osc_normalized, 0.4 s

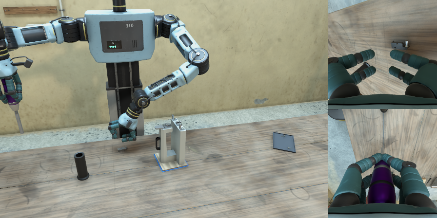R 491 -398 361, 1 2 -100, 100 0 1, 0, tips 20 -7 130, 19 5 131, -19 9 129, -19 -9 129. L 365 -72 65, 3 -52 -85, 12 85 -51, 24, tips 19 20 109, 19 -20 109, -19 -20 109, -19 20 109. Base. Camera 1328 -73 709, -87 19 -46, 22 98 0

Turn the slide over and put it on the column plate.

[0.000, 0.000, 0.000, 0.000, 0.000, 0.000, 1.00, 0.000, 0.000, 0.000, 0.000, 0.000, 0.000, 0.000, 0.000, 0.000, 0.000, 0.000, 0.000, -0.004, -0.012, -0.046, 0.142, -0.166, -0.332, 0.56, 0.000, 0.000, 0.000, 0.000, 0.000, 0.000, 0.000, 0.000, 0.000, 0.000, 0.000, 0.000, 0.000, 0.000, 0.000]
